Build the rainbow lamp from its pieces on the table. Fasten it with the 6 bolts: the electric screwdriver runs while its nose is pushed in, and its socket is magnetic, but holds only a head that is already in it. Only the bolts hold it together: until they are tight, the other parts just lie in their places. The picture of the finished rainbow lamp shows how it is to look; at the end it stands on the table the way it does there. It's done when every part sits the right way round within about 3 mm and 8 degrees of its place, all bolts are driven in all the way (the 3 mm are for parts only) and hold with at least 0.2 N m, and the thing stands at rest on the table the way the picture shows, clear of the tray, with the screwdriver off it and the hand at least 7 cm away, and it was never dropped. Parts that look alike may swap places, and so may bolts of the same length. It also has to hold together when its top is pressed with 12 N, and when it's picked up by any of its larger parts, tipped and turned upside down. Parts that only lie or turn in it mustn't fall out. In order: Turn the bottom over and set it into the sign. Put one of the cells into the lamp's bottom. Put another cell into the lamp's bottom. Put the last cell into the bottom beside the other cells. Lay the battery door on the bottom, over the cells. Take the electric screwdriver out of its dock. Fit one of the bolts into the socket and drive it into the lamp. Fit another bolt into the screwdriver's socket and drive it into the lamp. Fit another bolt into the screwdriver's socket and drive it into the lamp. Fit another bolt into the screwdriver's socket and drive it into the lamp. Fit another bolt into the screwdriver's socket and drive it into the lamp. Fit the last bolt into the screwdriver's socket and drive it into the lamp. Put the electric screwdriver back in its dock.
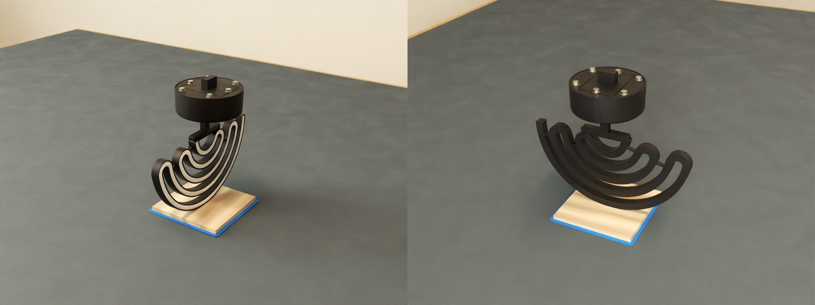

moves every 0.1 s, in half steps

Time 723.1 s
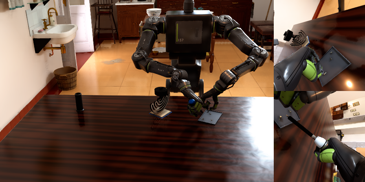C523 R561681581475582448592505462000t535563603i520537569m506536569r491531565l479530563e500632669 L591695623498598481580490441000t517464607i518442608m506457574r490460566l479461559e665632663

R510422465480460498500
R510422468477458498500
R507426476477460498500
R506430485477462498500m500509487
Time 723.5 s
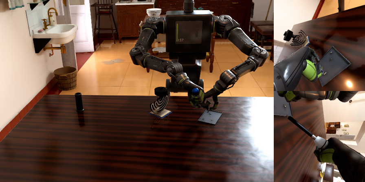C523 R564664573494571430600500492000t535563603i520537569m506536569r491531565l479530563e497625667 L591695623498598481580490441000t517464607i518442608m506457574r490460566l479461559e665632663

R500432493478462500500
R500434500478462500500
R497434508480460498500
R494436515478458500500
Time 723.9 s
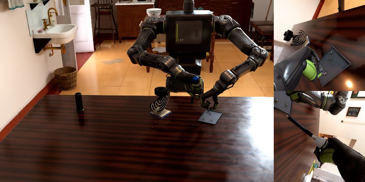C523 R565650573517558420598501521000t535563603i520537569m506536569r491531565l479530563e494623668 L591695623498598481580490441000t517464607i518442608m506457574r490460566l479461559e665632663

R486434524476456500500
R480436535474454499500m499509487
R476442544474454499500e476500510
R471446555474452499500l500509485
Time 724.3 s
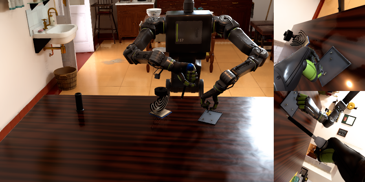C523 R561636581545541420585508552000t535563603i520537569m505536569r491531565l479530563e489624670 L591695623498598481580490441000t517464607i518442608m506457574r490460566l479461559e665632663

R469452566476452500500
R465460575477454501500
R460470582478460500500
R455478583483466500500e454504534
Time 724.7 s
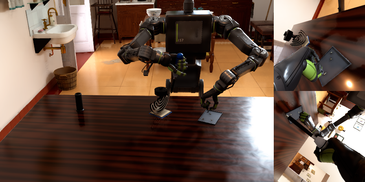C523 R554627597569527432565519573000t535563603i520537569m505536569r491531565l479530563e480626676 L591694623498598481580490441000t517464607i518442608m506457574r490460566l479461559e665632663

R452486586487472501500i501507487r498511490
R451490588492480501500
R454502587496488502500m500509486
R459506586e444506563
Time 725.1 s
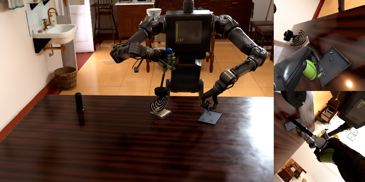C523 R544626616576522439556525579000t535563603i520537570m505535569r491531565l478530563e468628688 L591695623498598481580490441000t517464607i518442608m506457574r490460566l479461559e665632663

R467512579
R476518569
R486520551 L502498501
R493520534
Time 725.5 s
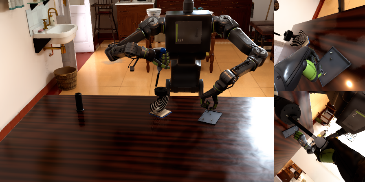C523 R539630629576523440556525579000t535563603i520537570m505535569r491531565l478530563e459630701 L591694623498598481580490441000t517464607i518442608m506457574r490460566l479461559e665632663

R499514519m501509487
R501510508
Rr499511490
R502500501
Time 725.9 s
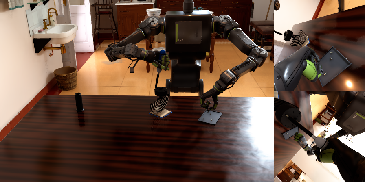C523 R539632630577523440555524580000t535563603i520537570m506536569r491531565l479530563e458631703 L591695623498598481580490441000t517464607i518442608m506457574r490460566l479461559e665632663

hold
R500498503500500503500
hold
Rm500509487
hold
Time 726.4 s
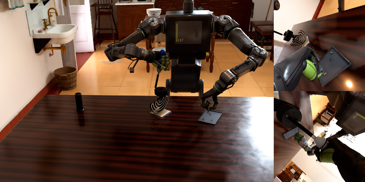C523 R539632631576523440555525580000t535563603i520537570m506536569r491531565l479530563e458631703 L591695623498598481580490441000t517464607i518442608m506457574r490460566l479461559e665632663

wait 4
Rl499509484
Ri502507487m499509487
hold
hold
hold
Ri501507487l500509485
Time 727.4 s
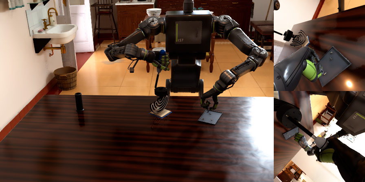C523 R539632630576523440555525580000t535563603i520537570m505535569r491531565l478530563e458631703 L591695623498598481580490441000t517464607i518442608m506457574r490460566l479461559e665632663

hold
hold
Rm500509487
hold
hold
hold
Rl501510484
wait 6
Rm501509487l500509484
Ri501507487
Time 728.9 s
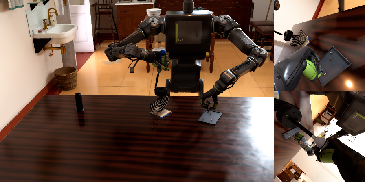C523 R539632630576523440555525580000t535563603i520537570m506536569r491531565l479530563e458631703 L591695623498598481580490441000t517464607i518442608m506457574r490460566l479461559e665632663

hold
hold
hold
Rm500509487
hold
Rl500509485
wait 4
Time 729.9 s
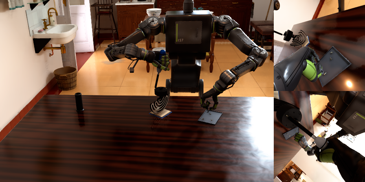C523 R539632630576523440555525580000t535563603i520537570m506536569r491531565l479530563e458631703 L591695623498598481580490441000t517464607i518442608m506457574r490460566l479461559e665632663

Rm499509487
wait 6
Rm500509487
hold
Ri500507487
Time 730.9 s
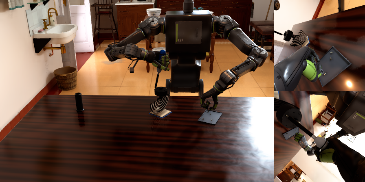C523 R539632630576523440555525580000t535563603i519537570m505536569r491531565l479530563e458631703 L591695623498598481580490441000t517464607i518442608m506457574r490460566l479461559e665632663

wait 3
Ri501507487
hold
hold
Rm501509487
